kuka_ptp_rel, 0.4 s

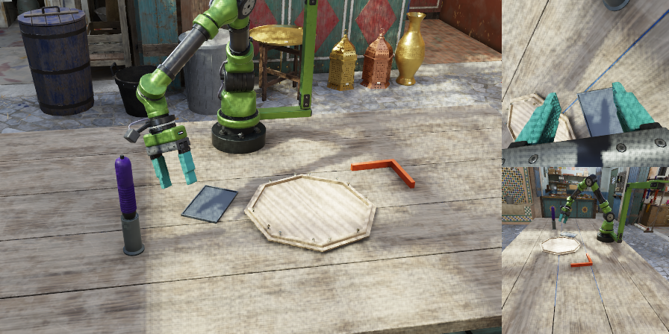R joints 2 30 -44 107 -105 -67 -20, 402 -200 876, 39 21 -90, -54 -74 -40, 70. Camera 1481 -205 1527, -86 14 -50, 16 99 1

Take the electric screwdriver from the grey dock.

PTP_REL {A1 7.56, A2 -0.83, A3 2.46, A4 1.41, A5 8.02, A6 1.81, A7 -25.08}
